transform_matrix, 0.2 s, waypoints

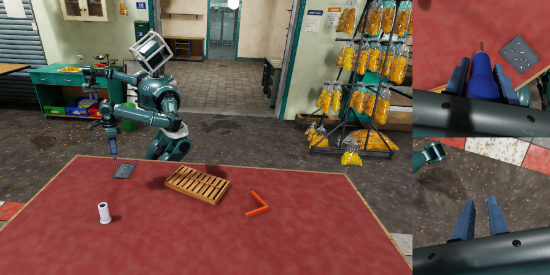R 400 -250 1035, 0 0 -100, 99 -13 0, 20. L 427 444 1020, 0 0 -100, -9 -100 0, 36. Base. Camera 583 1532 1625, -47 -75 -47, -86 52 3
right matrix: 0.132 0.991 -0.001 0.400 0.991 -0.132 -0.003 -0.250 -0.003 0.000 -1.000 1.035; gripper: 0.020
left matrix: 0.996 -0.086 0.003 0.427 -0.086 -0.996 -0.003 0.444 0.003 0.002 -1.000 1.020; gripper: 0.036
base: 0.000 0.000 0.000

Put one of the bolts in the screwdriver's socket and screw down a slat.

right matrix: 0.132 0.991 0.001 0.400 0.991 -0.132 -0.002 -0.250 -0.002 0.001 -1.000 1.034
left matrix: 0.996 -0.086 0.005 0.427 -0.086 -0.996 -0.003 0.442 0.005 0.003 -1.000 1.021; gripper: 0.000
base: -0.034 0.021 0.135
